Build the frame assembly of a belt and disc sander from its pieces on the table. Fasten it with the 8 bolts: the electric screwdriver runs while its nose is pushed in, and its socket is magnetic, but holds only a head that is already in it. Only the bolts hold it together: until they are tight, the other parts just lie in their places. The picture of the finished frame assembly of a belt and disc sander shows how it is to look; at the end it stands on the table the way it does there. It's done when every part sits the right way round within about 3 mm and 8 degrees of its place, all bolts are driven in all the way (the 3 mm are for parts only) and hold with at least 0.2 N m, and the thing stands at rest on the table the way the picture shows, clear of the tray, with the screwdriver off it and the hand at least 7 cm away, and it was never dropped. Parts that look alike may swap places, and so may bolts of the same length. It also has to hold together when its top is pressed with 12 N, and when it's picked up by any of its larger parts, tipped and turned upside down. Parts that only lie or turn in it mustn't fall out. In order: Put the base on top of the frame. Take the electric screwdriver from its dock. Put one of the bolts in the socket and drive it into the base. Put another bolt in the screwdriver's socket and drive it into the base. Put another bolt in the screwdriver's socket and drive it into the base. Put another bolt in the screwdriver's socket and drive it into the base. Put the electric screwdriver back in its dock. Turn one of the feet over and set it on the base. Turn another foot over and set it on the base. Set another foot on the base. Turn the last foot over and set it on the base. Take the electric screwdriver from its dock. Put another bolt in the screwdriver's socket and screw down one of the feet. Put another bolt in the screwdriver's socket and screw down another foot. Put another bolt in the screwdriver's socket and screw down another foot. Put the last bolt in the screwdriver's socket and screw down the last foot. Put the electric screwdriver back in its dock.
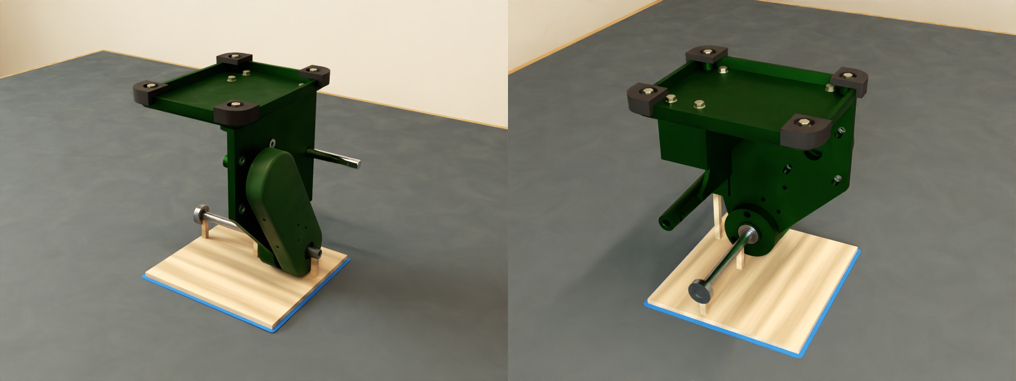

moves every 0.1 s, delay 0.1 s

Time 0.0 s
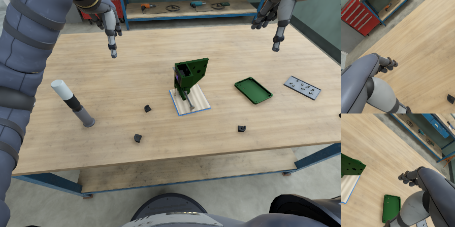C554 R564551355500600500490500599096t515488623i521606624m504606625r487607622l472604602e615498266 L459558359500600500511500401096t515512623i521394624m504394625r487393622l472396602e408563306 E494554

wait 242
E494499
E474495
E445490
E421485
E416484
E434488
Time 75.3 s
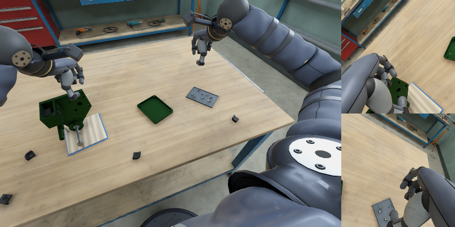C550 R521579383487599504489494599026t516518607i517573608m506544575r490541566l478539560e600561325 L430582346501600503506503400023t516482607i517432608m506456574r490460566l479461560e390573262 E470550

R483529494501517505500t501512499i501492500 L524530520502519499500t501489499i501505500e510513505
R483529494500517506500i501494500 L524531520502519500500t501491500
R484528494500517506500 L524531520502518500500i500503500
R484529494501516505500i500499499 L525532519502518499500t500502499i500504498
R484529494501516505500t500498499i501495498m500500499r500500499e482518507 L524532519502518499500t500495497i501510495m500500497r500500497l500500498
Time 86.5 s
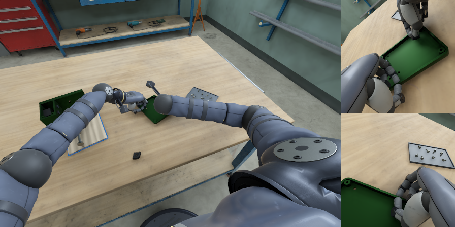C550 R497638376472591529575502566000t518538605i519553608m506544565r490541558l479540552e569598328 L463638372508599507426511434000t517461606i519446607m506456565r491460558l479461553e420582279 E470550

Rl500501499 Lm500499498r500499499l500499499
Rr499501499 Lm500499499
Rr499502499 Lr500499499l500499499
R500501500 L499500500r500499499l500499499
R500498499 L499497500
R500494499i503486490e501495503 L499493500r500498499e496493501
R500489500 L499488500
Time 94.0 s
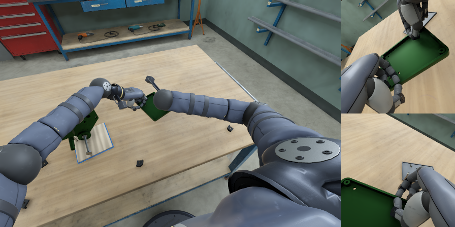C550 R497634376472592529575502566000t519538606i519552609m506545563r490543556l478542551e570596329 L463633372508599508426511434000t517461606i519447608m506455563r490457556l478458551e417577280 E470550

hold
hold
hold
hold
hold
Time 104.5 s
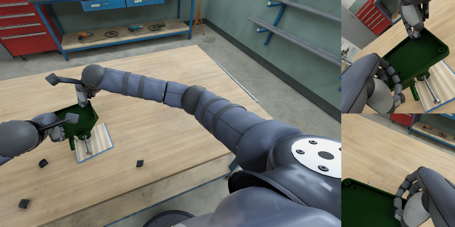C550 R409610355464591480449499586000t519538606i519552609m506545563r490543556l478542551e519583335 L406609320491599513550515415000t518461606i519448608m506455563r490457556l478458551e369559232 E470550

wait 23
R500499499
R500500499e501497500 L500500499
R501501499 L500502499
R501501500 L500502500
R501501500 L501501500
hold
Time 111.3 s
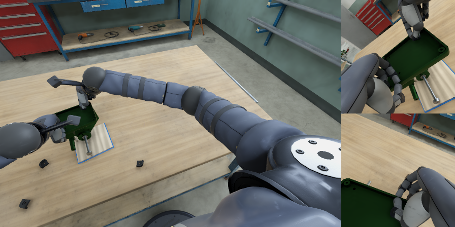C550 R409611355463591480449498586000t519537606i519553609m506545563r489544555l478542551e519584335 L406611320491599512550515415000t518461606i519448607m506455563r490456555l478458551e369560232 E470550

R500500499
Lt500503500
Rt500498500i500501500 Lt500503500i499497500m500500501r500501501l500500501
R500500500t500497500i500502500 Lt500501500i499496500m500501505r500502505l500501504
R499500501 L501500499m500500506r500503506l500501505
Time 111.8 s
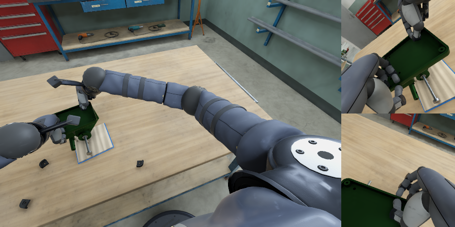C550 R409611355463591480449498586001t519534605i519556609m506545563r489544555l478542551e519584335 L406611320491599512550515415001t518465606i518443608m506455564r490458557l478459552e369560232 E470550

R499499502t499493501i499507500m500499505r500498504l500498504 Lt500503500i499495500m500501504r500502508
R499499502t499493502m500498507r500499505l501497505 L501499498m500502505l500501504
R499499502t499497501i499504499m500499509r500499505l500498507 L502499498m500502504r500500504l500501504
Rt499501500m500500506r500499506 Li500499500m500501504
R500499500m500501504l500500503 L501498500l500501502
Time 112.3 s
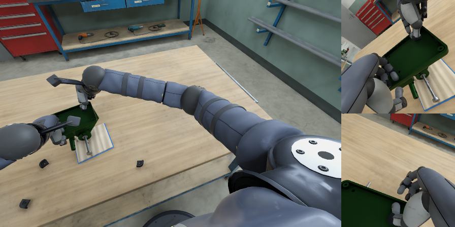C550 R409611356463591480449499586010t518528607i518562608m506543571r489542560l479539557e518583335 L407611320491599512550515415005t518468606i518438608m506458571r490460565l478460558e369560232 E470550

R500497500t500502500r501499504l500500502 L500496500m500499502r500500501
R500494499t500503500 L499494500
R501493498t500502500m500500501r500499502 L499493500
R501492499 L500492500m500499501
R501491500 L501491500
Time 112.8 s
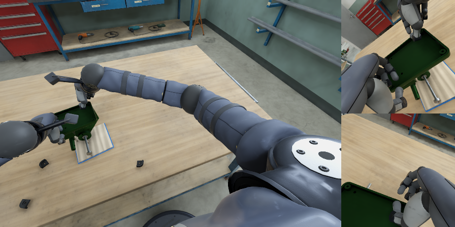C550 R409609355463591480449499586006t517531606i518562608m506544574r490540566l479539560e518583335 L406609320491599512550515415006t518468606i518438608m506457574r490460566l478461560e369559231 E470550

R500493500 L501493501
hold
L500500500
hold
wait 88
E514500
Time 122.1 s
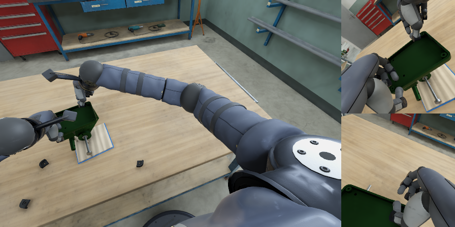C550 R409606355463591480449498586006t517532606i518562608m506544574r490540566l479539560e518581336 L406606320491599512550515415006t518468606i518438608m506456574r490460566l478461560e369558232 E470550

E541500
E575500
E601500
E611500
E601500
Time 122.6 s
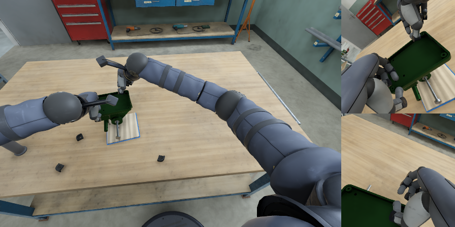C550 R453606378459591493479499598006t517532606i518562608m506544574r490540566l479539560e550581324 L440606345496599515520515403006t518468606i518438608m506456574r490460566l478461560e376558273 E489550

E573500
hold
hold
hold
hold
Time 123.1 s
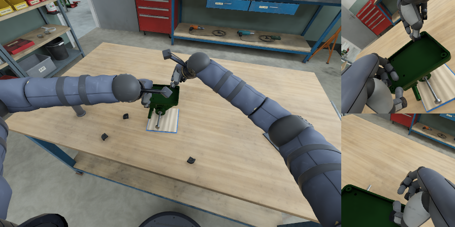C550 R501606385459591506511499599006t517532606i518562608m506544574r490540566l479539560e577581303 L478606358500599515489515402006t518468606i518438608m506456574r490460566l478461560e395558310 E507550

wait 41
L500499500
L500493500
L500487500
L500490500
hold
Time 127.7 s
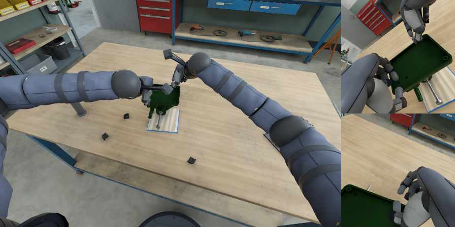C550 R501606385459591506511498599006t517532606i518562608m506544574r490540566l479539560e577581303 L478603358500599515489515402006t518468606i518438608m506456574r490460566l478461560e395556310 E507550

hold
hold
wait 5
Le501515499
Le502529497
Le503534496
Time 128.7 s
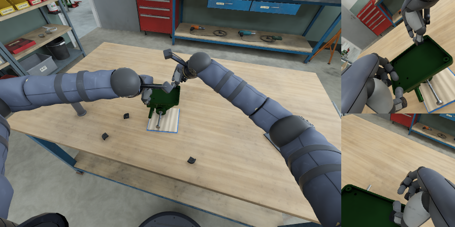C550 R501606385459591506511499599006t517532606i518562608m506544574r490540566l479539560e577581303 L478602358500599515489515402006t518468606i518438608m506456574r490460566l478461560e395562309 E507550

Le505533495
Le507534494
Le509534494
Le511534493
Le514534493
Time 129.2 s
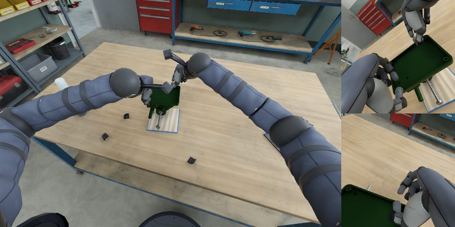C550 R501606385459591506511499599006t517532606i518562608m506544574r490540566l479539560e577581303 L478603358501599515489515402006t518468606i518438608m506456574r490460566l478461560e398577307 E507550

Le516534492
Le519534491
Le521533490
Le523531489
L500500500e517521492
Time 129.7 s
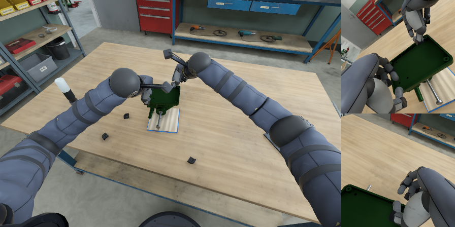C550 R501606385459591506511498599006t517532606i518562608m506544574r490540566l479539560e577581303 L478603358501599515489515402006t518468606i518438608m506456574r490460566l478461560e408596302 E507550

hold
hold
hold
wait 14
R501499500
R505493499500499500500 L495500497501500498500
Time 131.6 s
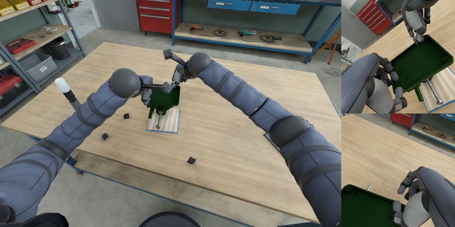C550 R501607385459591506511498599006t517532606i518562608m506544574r490540566l479539560e577581303 L478603358501599515489515402006t518468606i518438608m506456574r490460566l478461560e412602300 E507550

R512487497500498499500 L489501494501499496500
R526489492501497498500 L479502488502498492500
R540494489501495497500 L470503482503498487500
R547498487500493496500e540497484 L462504481503497485500
R548499488500493496500 L457504483504497484500
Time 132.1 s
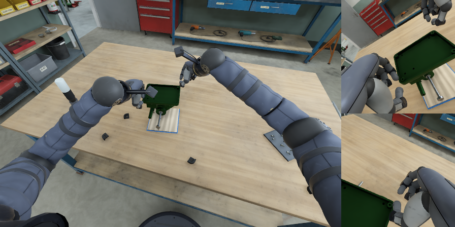C550 R513602382461592505506497600006t517532606i518562608m506544574r490540566l479539560e587580300 L469604353513598518494519402006t518468606i518438608m506456574r490460566l478461560e401604289 E507550

R548501489501494496500 L454505488504497483500
R547502489501493497500 L453505493504497483500
R547504488500493497500 L453506497504497483500
R548506488500494496500e530494476 L453507499504496483500e484488441
R548507489501494496500 L452506501504496483500
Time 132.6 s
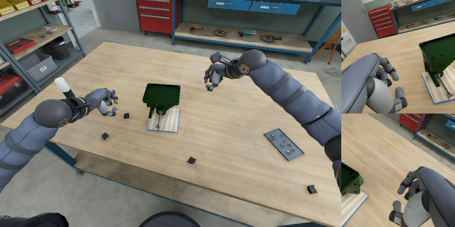C550 R539603375467595502493496600006t517532606i518562608m506544574r490540566l479539560e606579289 L445606348541587527507526404006t518468606i518438608m506456574r490460566l478461560e377597254 E507550

R548507489501493496500 L452506503504497483500
R547509488500493496500 L452506505504497483500
R547511488500494496500 L452506506504496483500e498493478
R547512488501494496500 L452506507504496483500
R546513488501494496500 L453506509504496483500e514520494
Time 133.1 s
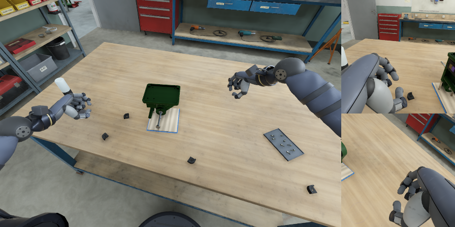C550 R569608368476597500479495598006t517532606i518562608m506544574r490540566l479539560e622576272 L417609350566565537523528407006t518468606i518438608m506456574r490460566l478461560e374593232 E507550

R546513489500494496500 L454506511504496483500
R545514489500493496500 L455506512504497483500
R545515488501493496500 L456507514504497483500
R545515488501494496500 L458507516504497483500
R546516488501494496500 L459507518504497484500
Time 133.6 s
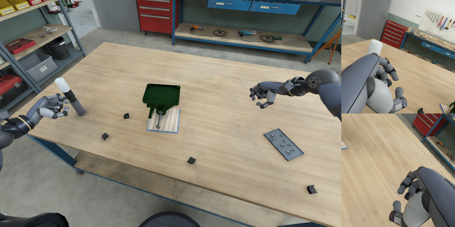C550 R592615362482598499468495595006t517532606i518562608m506544574r490540566l479539560e627576263 L394612356580541545537525411006t518468606i518438608m506456574r490460566l478461560e384607237 E507550

R546516489501493496500e506497489 L459507520504496484500
R545516489500493496500 L460507522504496483500
R545516489500494496500 L462507525503496483500
R545517489501494496500 L466506527503497484500
R544518489501494496500 L472506526503497486500
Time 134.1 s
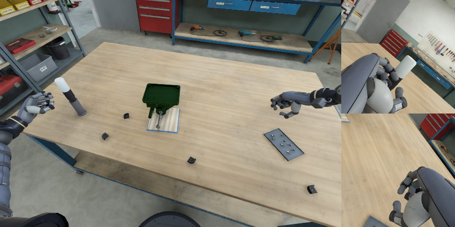C550 R620625355491600498456497590006t517532606i518562608m506544574r490540566l479539560e630575257 L371614370585507552550517415006t518468606i518438608m506456574r490460566l478461560e389608265 E507550

R543517489501494496500 L487504521501497491500
R543518488501493496500 L503501514500498496500
R541516488501494496500 L507500507
R535513490500495496500
R525509493500496497500
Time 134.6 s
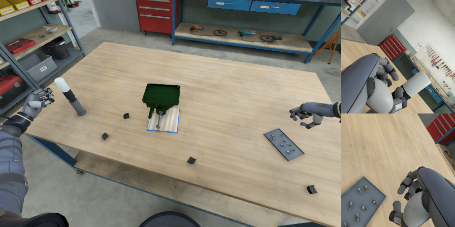C550 R641634349496600500446498584006t517532606i518562608m506544574r490540566l479539560e628577259 L367615378584495554554513417006t518468606i518438608m506456574r490460566l478461560e391606275 E507550

R515506496500498498500
R508503498
hold
hold
hold
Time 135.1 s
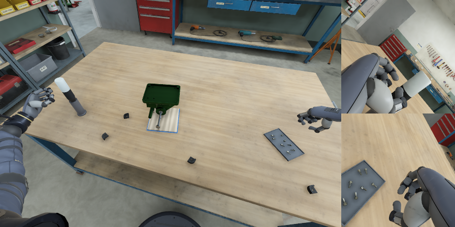C550 R649637347499600500443500582006t517532606i518562608m506544574r490540566l479539560e626577263 L367615379584495554554513417006t518468606i518438608m506456574r490460566l478461560e391606275 E507550

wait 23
Lt500502503i499498504m500500502
Lt500510511i498488513m499500514r500502508l501501502
Lt500526518i499472517m498484537r499495532l501502519
Lt498537514i500463511m496452547r497464553l498484542
Lt498532507i502471504m498441536r498435546l493450545
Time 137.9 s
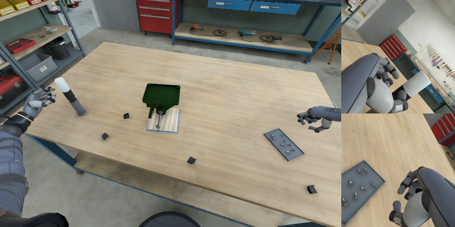C550 R649637347500600499443500582006t517532606i518562608m506544574r490540566l479539560e626577263 L367615379584495554554513417035t518485621i516417624m505452600r488461586l480464570e391606274 E507550

Lt498520500i504484499m500452515r502441524l490438526
Lt499509498i504494499m501477501r498470503l494452503
Lm501492499r499487498l500479494
Ll501490495
hold
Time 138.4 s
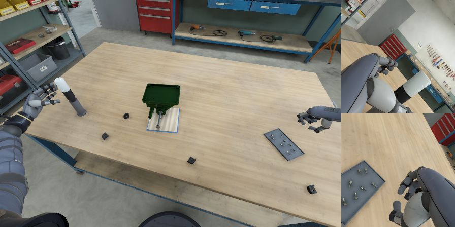C550 R649637347500600499443500582006t517532606i518562608m506544574r490540566l479539560e626577263 L367615379584495554554513417096t515512623i520394624m504395625r488399623l471401605e391606274 E507550

hold
hold
Lt500494502i500505501m500502500r500503500l500502501
L502500501t500488502i500510502m500511500r500511500l501508504
L505499503t500489502i500509501m500511500r500512500l501508504
